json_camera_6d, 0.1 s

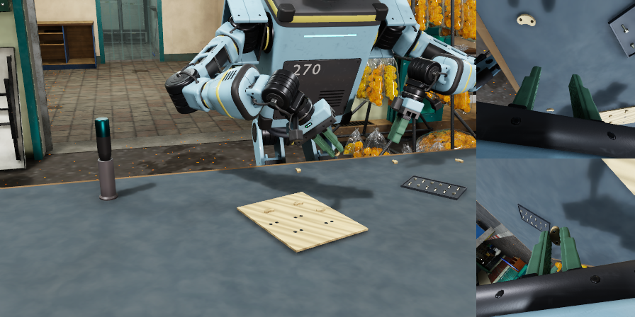R 234 -23 1198, 66 64 39, -74 51 43, 13. L 464 -63 1471, -35 91 21, -5 21 -98, 39. Base. Camera 513, 0 -95 -32
{"right": {"position": [0.234, -0.023, 1.198], "rotation": [-0.068, 0.576, -0.815, -0.745, 0.514, 0.425], "gripper": 0.013}, "left": {"position": [0.464, -0.063, 1.471], "rotation": [0.937, 0.349, 0.029, -0.048, 0.210, -0.977], "gripper": 0.039}, "base": [0.000, 0.000, 0.000]}

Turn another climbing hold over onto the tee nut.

{"right": {"position": [0.211, 0.006, 1.184], "rotation": [-0.300, 0.594, -0.746, -0.806, 0.260, 0.531], "gripper": 0.010}, "left": {"position": [0.481, -0.041, 1.510], "rotation": [0.993, 0.121, 0.006, -0.030, 0.295, -0.955], "gripper": 0.039}, "base": [0.000, 0.000, 0.000]}
